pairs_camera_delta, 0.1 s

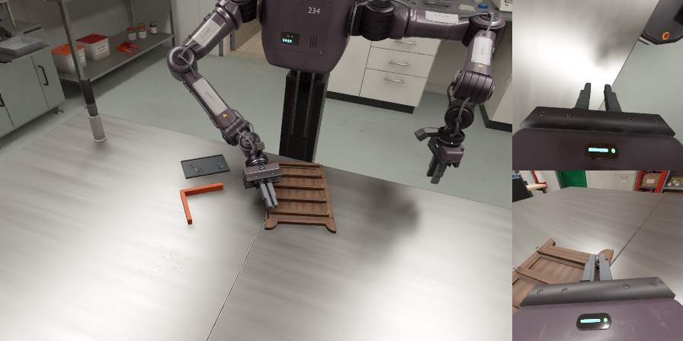R 45 94 1025, 29 83 -47, -94 16 -30, 6. L 530 17 1079, -4 80 60, 3 -60 80, 24. Base. Camera 1490, 4 -80 -60

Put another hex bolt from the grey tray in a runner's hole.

R: position x=+0 y=+1 z=+0 grip=-6
